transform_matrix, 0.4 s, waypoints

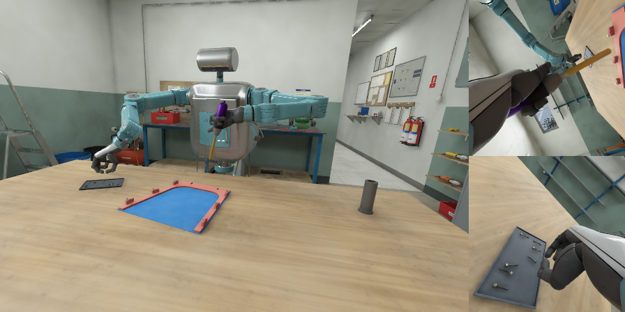R 621 -261 35, 8 3 -100, 52 -85 2, 0, tips 18 37 107, 19 58 108, 6 43 74. L 552 205 281, 88 -40 -25, 37 91 -16, 0, tips 65 -96 79, 21 -29 74, 5 -27 62. Base. Camera 1187 598 353, -89 -40 -24, -42 91 4
right matrix: 0.851 0.519 0.081 0.621 0.519 -0.855 0.025 -0.261 0.082 0.020 -0.996 0.035; gripper: 0.000; thumb: 0.018 0.037 0.107; index: 0.019 0.058 0.108; middle: 0.006 0.043 0.074
left matrix: -0.292 0.370 0.882 0.552 -0.053 0.914 -0.401 0.205 -0.955 -0.164 -0.247 0.281; gripper: 0.000; thumb: 0.065 -0.096 0.079; index: 0.021 -0.029 0.074; middle: 0.005 -0.027 0.062
base: 0.000 0.000 0.000

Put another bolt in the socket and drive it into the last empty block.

right matrix: 0.847 0.525 0.086 0.622 0.525 -0.851 0.026 -0.262 0.087 0.023 -0.996 0.032; index: 0.018 0.057 0.107; middle: 0.006 0.044 0.075
left matrix: -0.296 0.369 0.881 0.552 -0.052 0.915 -0.401 0.205 -0.954 -0.164 -0.252 0.282; thumb: 0.065 -0.095 0.080; index: 0.022 -0.030 0.067; middle: 0.006 -0.032 0.057
